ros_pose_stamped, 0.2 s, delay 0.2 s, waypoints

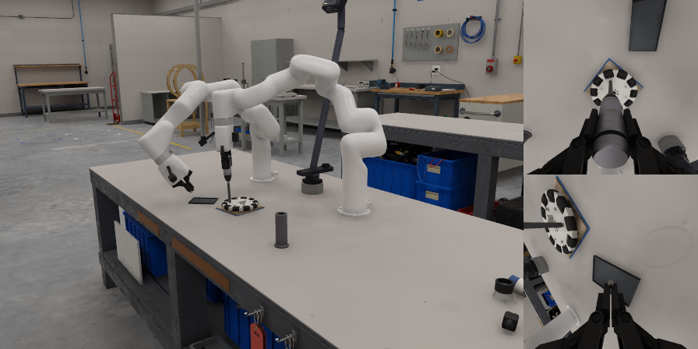R 533 -173 838, -53 30 -80, 67 -42 -61, 2. L 433 -12 960, -4 1 -100, -67 -74 2, 34. Camera 1298 1582 1344, -53 -82 -24, -84 55 -2
right_pose: {position: {x: 0.5335, y: -0.1726, z: 0.8375}, orientation: {x: -0.827, y: -0.462, z: 0.168, w: 0.272}}
right_gripper: {position: 0.0019}
left_pose: {position: {x: 0.4328, y: -0.0121, z: 0.9595}, orientation: {x: 0.933, y: -0.358, z: -0.019, w: 0.003}}
left_gripper: {position: 0.0337}

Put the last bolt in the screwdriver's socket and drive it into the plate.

right_pose: {position: {x: 0.5332, y: -0.1719, z: 0.8343}, orientation: {x: -0.781, y: -0.524, z: 0.160, w: 0.300}}
right_gripper: {position: 0.0000}
left_pose: {position: {x: 0.4314, y: -0.0121, z: 0.9534}, orientation: {x: 0.933, y: -0.358, z: -0.017, w: 0.004}}
left_gripper: {position: 0.0005}
